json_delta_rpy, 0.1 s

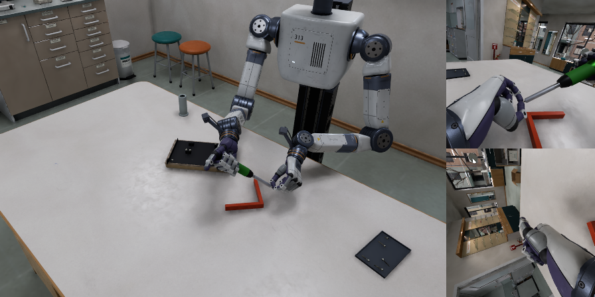R 715 -11 233, 54 73 41, 73 -17 -66, 0, tips 54 100 78, 23 34 62, 5 30 65, -11 33 71, -28 43 75. L 592 80 68, 70 -42 -58, -65 -72 -26, 0, tips 19 -40 106, 20 -53 108, 7 -45 62, -10 -43 56, -22 -42 51. Base. Camera 1403 373 856, -69 -41 -59, -51 86 0

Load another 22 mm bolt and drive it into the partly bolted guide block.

{"left": {"position": {"x": -0.2, "y": 0.7, "z": -1.0}, "rotation": {"roll": 0.1, "pitch": 0.0, "yaw": 0.1}}}
